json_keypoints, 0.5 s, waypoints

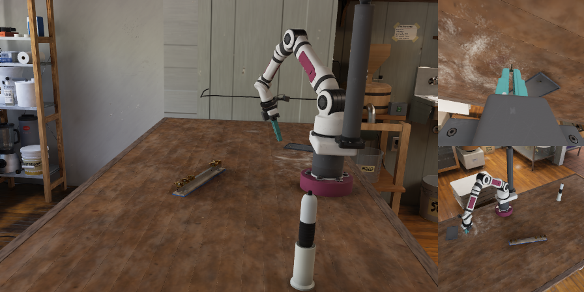R 137 -412 69, -34 -9 -94, 26 -96 0, 6. Camera 251 1308 470, 8 -96 -25, -100 -9 2
{"arm": {"points": [177.5, -400.9, 181.4, 133.4, -399.5, 69.1, 140.3, -424.7, 69.1]}}

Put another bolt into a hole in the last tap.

{"arm": {"points": [265.1, -357.8, 171.8, 201.8, -320.0, 76.4, 193.3, -341.9, 76.3]}}
